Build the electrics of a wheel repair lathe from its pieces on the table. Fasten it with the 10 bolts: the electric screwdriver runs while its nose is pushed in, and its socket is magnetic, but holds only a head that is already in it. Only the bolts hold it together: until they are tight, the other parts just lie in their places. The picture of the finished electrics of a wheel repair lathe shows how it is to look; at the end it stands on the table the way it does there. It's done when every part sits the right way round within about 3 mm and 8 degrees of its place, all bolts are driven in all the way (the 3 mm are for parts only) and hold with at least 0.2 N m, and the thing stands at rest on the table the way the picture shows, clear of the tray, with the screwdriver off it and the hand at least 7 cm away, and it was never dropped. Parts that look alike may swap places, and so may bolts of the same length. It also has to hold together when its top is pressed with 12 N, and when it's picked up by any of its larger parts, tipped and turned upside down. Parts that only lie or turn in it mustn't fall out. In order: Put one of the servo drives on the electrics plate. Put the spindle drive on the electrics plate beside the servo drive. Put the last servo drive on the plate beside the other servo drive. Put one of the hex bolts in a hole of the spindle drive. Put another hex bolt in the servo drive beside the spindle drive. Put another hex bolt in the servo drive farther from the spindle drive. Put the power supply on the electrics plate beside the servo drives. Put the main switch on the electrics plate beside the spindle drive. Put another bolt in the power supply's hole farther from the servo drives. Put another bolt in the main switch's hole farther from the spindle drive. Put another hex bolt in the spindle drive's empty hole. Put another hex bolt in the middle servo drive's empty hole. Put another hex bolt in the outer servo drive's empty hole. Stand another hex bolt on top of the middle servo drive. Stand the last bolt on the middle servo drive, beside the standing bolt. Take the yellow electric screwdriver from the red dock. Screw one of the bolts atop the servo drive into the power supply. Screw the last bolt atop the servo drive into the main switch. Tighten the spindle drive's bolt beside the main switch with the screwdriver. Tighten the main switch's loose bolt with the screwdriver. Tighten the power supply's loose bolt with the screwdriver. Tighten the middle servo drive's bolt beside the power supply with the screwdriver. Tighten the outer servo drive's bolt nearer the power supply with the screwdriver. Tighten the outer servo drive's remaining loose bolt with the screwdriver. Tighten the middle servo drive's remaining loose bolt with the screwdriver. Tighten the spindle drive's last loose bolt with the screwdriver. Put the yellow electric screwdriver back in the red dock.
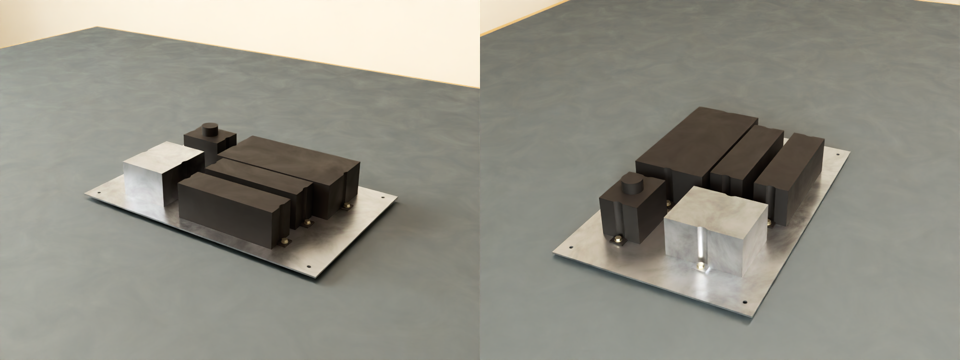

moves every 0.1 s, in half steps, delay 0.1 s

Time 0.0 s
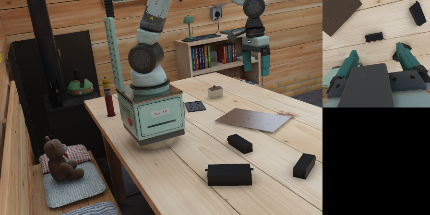C519 R575583558501600500536500407094e511477577

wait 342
R498502501500502500500
R496514504505510497500
R491528509508522494467
R481546512512538492500
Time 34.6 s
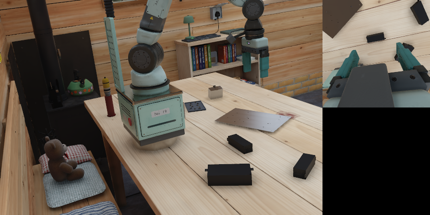C519 R574585559502600503531502405094e511477576

R476560514515550490500
R475568517515556490500
R477570516513560494500
R474570515507562496500
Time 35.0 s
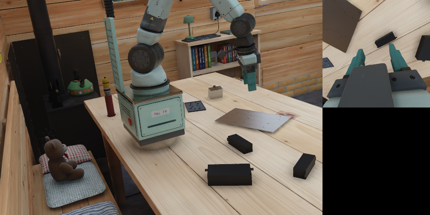C519 R569598562511599510494511401061e512478574

R472574516504564498500
R471572514499562498500
R470572512496562500500
R472568512491562500500
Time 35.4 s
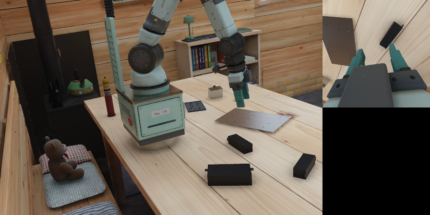C519 R563615565517598505448513415061e519482573

R472566512487560502500
R470568512485558501500
R472566512480554501500
R477556507481544503500
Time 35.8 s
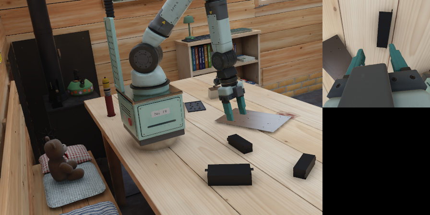C519 R557630567514598487416505447061e533490576

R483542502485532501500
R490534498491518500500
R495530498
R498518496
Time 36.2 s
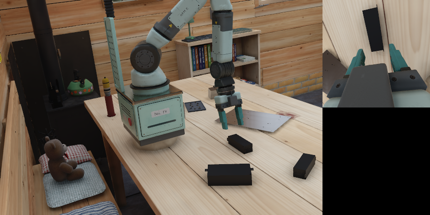C519 R553639568509596475406500465061e544500583

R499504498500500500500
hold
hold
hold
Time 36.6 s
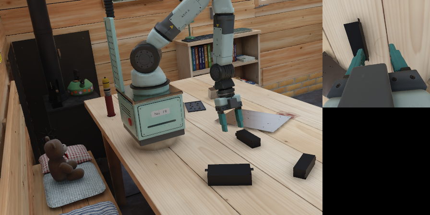C519 R553641567509596475406500465061e546502581

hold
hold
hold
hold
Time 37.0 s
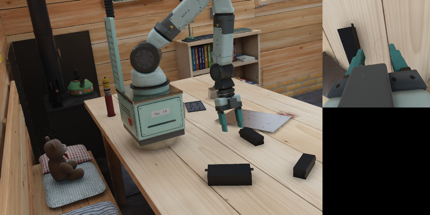C519 R553641567509596475406500465061e546502581

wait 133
R501500502
R508492507503500501500
R516482514506500504500
R533484526517502507500
R555492540525502510500
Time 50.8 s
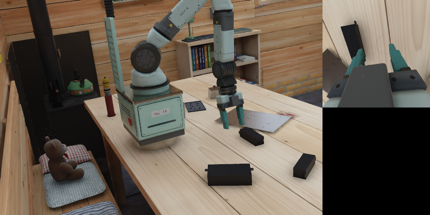C519 R555639569508597478406500465061e544500585

R564496544527502509500
R558498540524502508500
R537512524516502505500
R519526511
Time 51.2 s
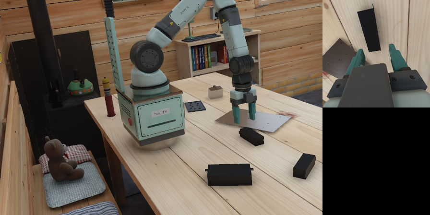C519 R568638578501600498406500467061e545504602

R508524503503500501500
hold
hold
hold
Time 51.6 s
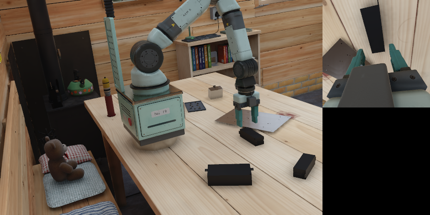C519 R570642579500600500406500467061e548507601

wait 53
R500502500
R497512499e507508496
R495522498
R496526500
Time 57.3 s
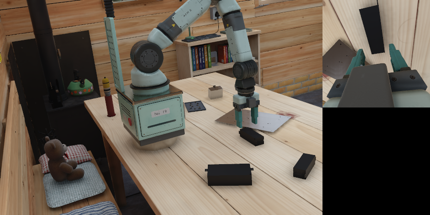C519 R570643579500600500406500467061e549508601

R497528499
R500534500
R501538502
R501532502
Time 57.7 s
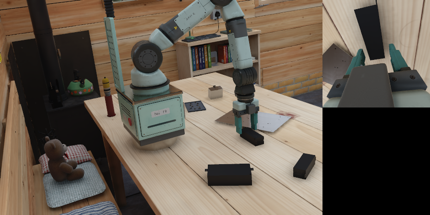C519 R569649579500600500406500467061e553512596

R500520500
R500510500
hold
hold
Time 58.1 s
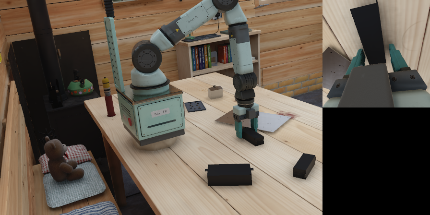C519 R569654579500600500406500467061e555516592

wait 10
R500500500500500500460
R500500500500500500460
R500500500500500500460
R500500500500500500460
R500500500500500500460
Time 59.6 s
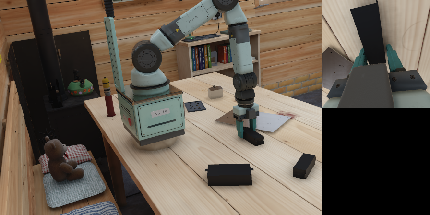C519 R569654579500600500406500467041e555516592

hold
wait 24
R500494500
R501476502
R502458504505500502500
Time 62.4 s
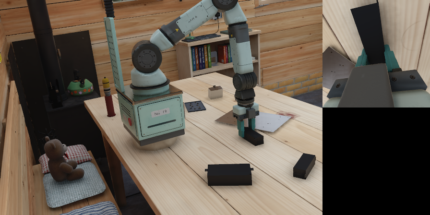C519 R569653579500600500406500467039e555516593

R499452507516496505500
R497448513529492510500
R494434519544488516500
R487420527554486523500
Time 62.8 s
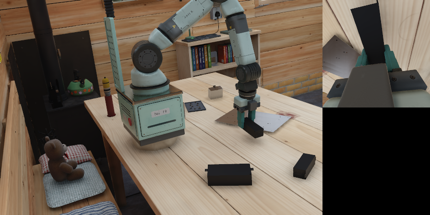C519 R569644581496599512407501464039e551509594

R482412536559484529500e494490461
R476420546558482531500
R470434562558482536500
R466454575556482537500
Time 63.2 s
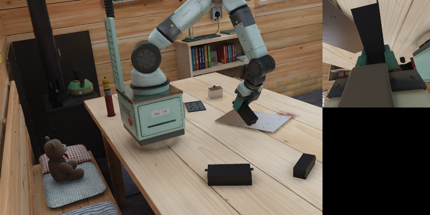C519 R564624591470579553412500452039e549507586

R462472581554480538500
R461482584555478540500
R463490579552480541500
R468498571547480541500
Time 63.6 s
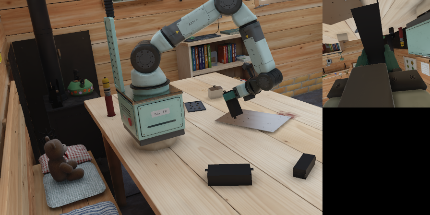C519 R557619606445546570420498440039e557519582

R477512554538480537500
R486526538531484531500
R492532520519492520500
R495528507509496509500
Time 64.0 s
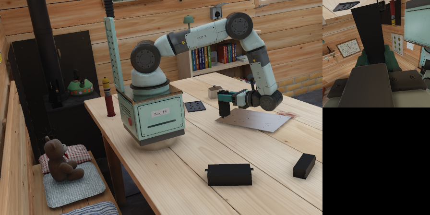C519 R552622619427503568431497427039e565542583

R498516501
hold
hold
hold
hold
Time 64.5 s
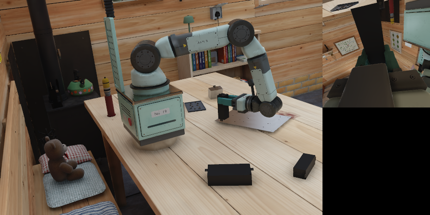C519 R551625619426501568432497426039e566549583

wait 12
R498500501
R497504504500498500500
R496506506
R498508505
R499510503
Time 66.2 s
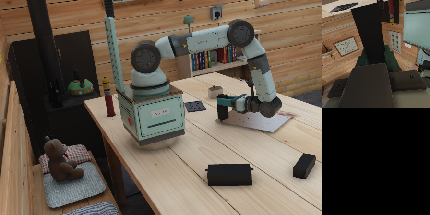C519 R551626620426501567433497426039e566549584

R501510502
R501510502
R500510500
R499512498
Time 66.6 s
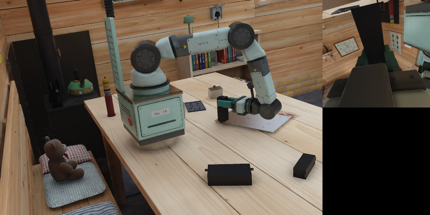C519 R551629621426501567433497426039e567551584

R500510500
R500510500
R500510500
R500510500
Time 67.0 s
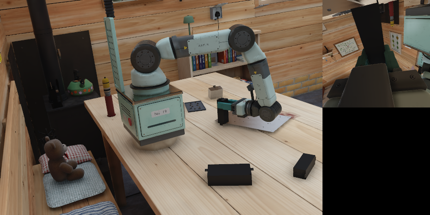C519 R551631621426501567433497426039e567554584

R500512500
R500500500
hold
hold
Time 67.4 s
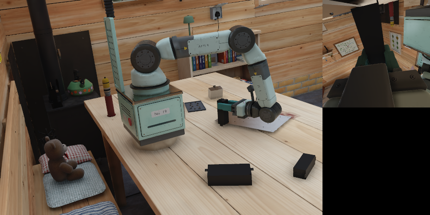C519 R551632620426501567433497426039e567555584

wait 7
R500500500500500500516
hold
hold
hold
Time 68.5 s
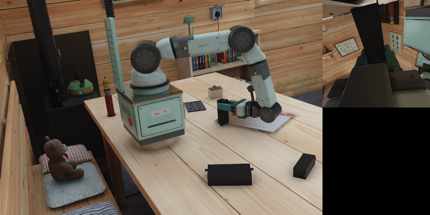C519 R551632620426501567433497426049e567555584

R504500496
R514500488
R527500478
R540502464
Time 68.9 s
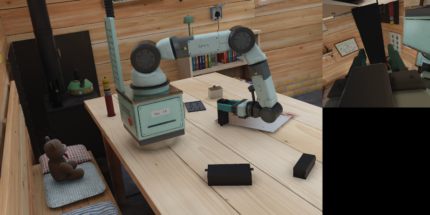C519 R552632620426501567433497426055e567555583

R538500463e498520470
R521500479
hold
hold
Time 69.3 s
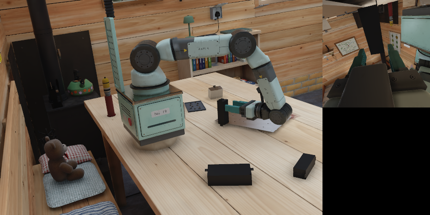C519 R559632613426501567433497426055e567558578

hold
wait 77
R506492499500498500500
R511484499498494496500
R506486504497482490500
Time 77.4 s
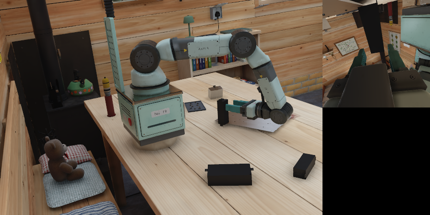C519 R560631613425501566434497425055e567558578

R501492511494468483500
R498494519493454477500
R497494521494442474500
R497492521496438473500
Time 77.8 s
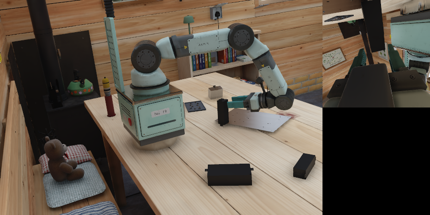C519 R560629616411515543457502410055e567553588

R497492521498438474500
R502494521499436476500
R506496521500434478500
R507494523502436481500
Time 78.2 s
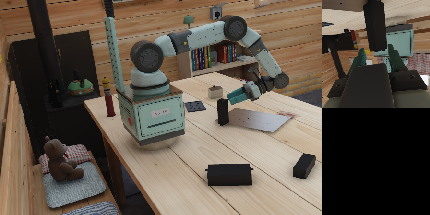C519 R560627620405532502499504400055e564547607

R506494526503434483500
R505494524502434486500
R505492524501436488500
R506494521500446491500
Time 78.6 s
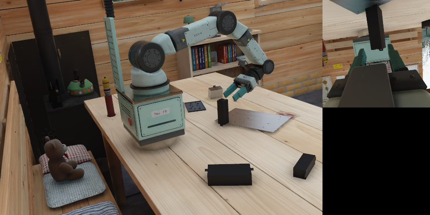C519 R561626626423545454553502415055e557542625

R504498518501456493500
R494502510500474496500
R485504501499488498500
R487506497500496500500
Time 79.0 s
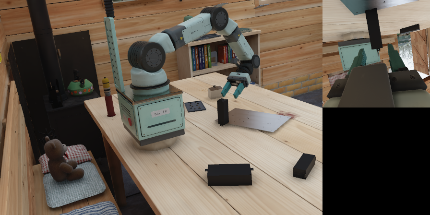C519 R561626629441548435574500432055e550538635

hold
hold
hold
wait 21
R498502496
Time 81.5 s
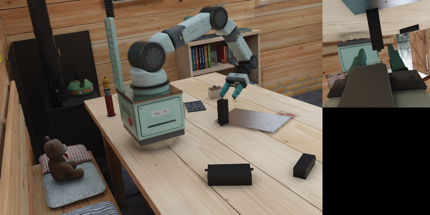C519 R559626629441548435574500433055e550537636

R489512483502500499500
R480522470
R477524467
R479522470
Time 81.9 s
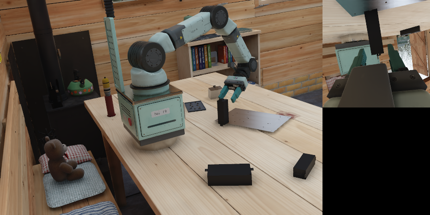C519 R557630624441548435574500433055e550536635

R485516478
R489510487
hold
R499500498
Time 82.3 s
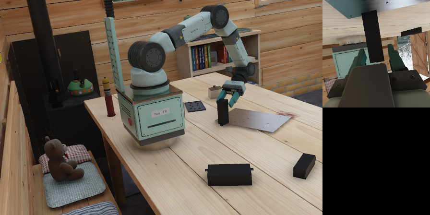C519 R553633620441548435574500433055e551536634

hold
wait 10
R500500500500500500460
R500500500500500500460
R500500500500500500460
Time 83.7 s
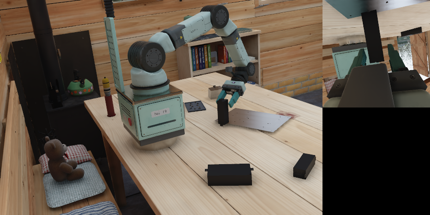C519 R553633620441549435574500433051e551536634

R500500500500500500460
R500500500500500500490
R500500500500500500490
R500500500500500500490
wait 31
R500484500
R499464498
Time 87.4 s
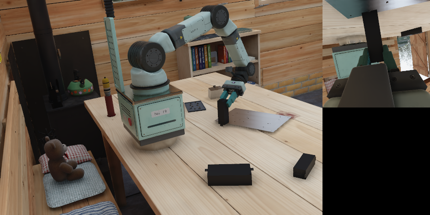C519 R553632620441548435574500433033e551536634

R504458498509494500500
R513466498521486501500
R525472492533476504500
R536474487544468503500
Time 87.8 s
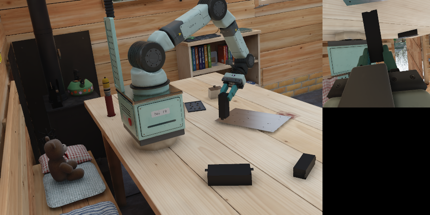C519 R555625619446556437579507439033e549527631

R548480480550464502500
R558488478554462505500
R563496478554462505500
R564500480555462504500
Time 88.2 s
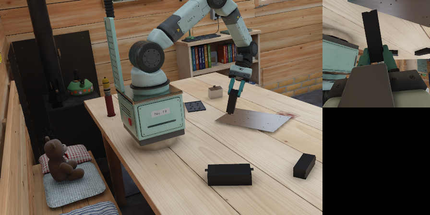C519 R566621615460577450591528470033e548514618

R560504481555462502500
R558508482555464502500
R561512483555462504500
R561516483555462504500
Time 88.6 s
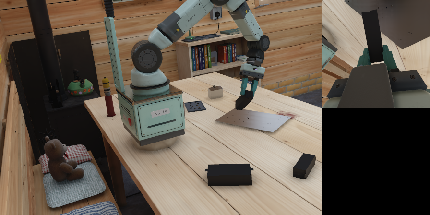C519 R580622611469592476594534510033e550508599

R556522483555462504500
R549530487555462504500
R537542493555462502500
R525550496555462502500
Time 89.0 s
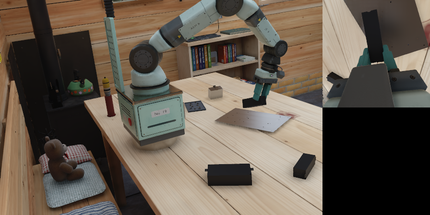C519 R591628608470595506584524549033e555516578

R518550500550466502500
R510546502542472504500
R505538502528482502500
R501530502516490501500
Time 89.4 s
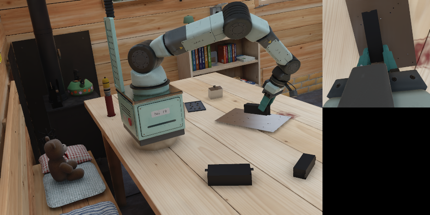C519 R595639608463588530569504572033e559535561

R501518502
R500508500
hold
hold
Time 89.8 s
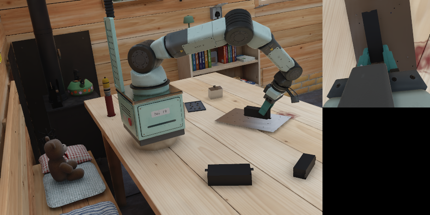C519 R595642608463587533567500574033e560541559

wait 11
R500502500
R499506503500502500500
R499512503
R498518501
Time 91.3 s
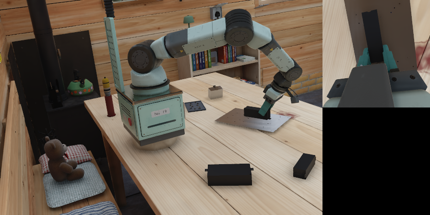C519 R595643608463587533567500574033e560541559

R500516500
hold
hold
hold
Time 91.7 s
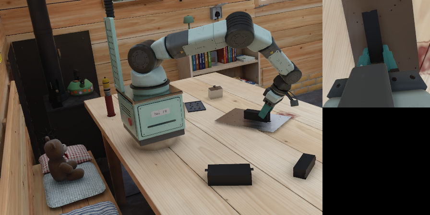C519 R595646608463587533568500574033e561543559

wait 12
R502502499503500501500
R502506499
R502508499
R500508500
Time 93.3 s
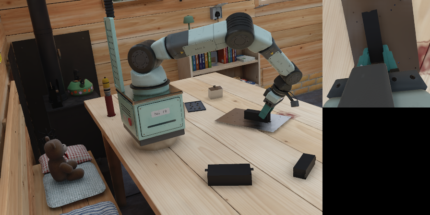C519 R595646608463586534568500574033e561544559

R500508500
R500508500
R500508500
R500500500
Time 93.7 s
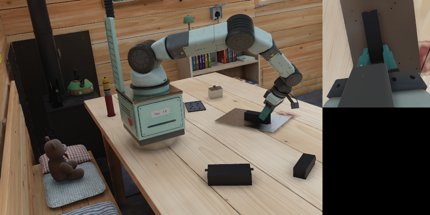C519 R595648608463586534567500574033e561545559

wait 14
R500500500500500500516
hold
hold
hold
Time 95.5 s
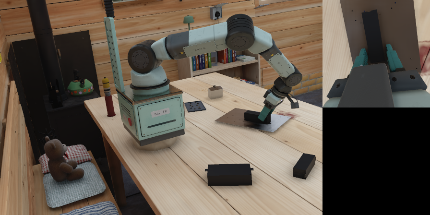C519 R595648608463586534567500574049e561545559

hold
R503494496
R507482492
R515466486
R523452479
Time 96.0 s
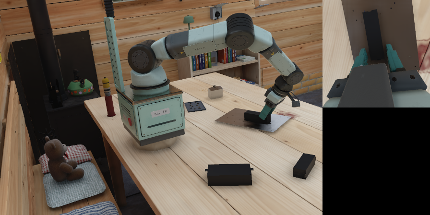C519 R596645607463586534567500574049e561544559

R521458483
R509482491
hold
R500500500
